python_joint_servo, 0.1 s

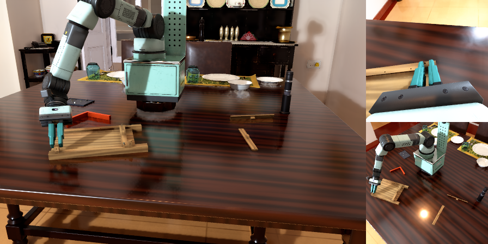R joints 15 70 -16 90 -65 -48 -145, 606 -192 46, 69 29 -67, 39 -92 0, 13. Camera 1436 313 429, -94 -12 -33, -13 99 1
arm.servo_j([0.264, 1.213, -0.283, 1.577, -1.127, -0.842, -2.535])
arm.gripper.move(0.013)

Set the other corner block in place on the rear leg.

arm.servo_j([0.264, 1.216, -0.283, 1.576, -1.125, -0.843, -2.536])
arm.gripper.move(0.000)
